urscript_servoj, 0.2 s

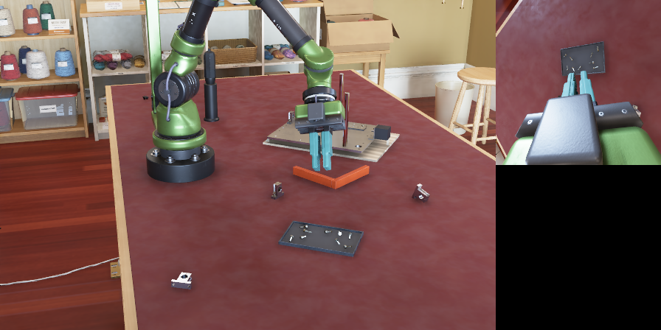R joints 33 18 -9 116 -63 45 107, 243 -364 133, -14 -58 -80, -87 46 -18, 11. Camera -162 -1522 617, 20 91 -37, 98 -22 -1
servoj([0.5813, 0.3111, -0.1547, 2.0310, -1.0934, 0.7940, 1.8663])
rq_move(225)

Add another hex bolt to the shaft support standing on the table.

servoj([0.6042, 0.5031, -0.1639, 1.8594, -1.0858, 0.8310, 1.8018])
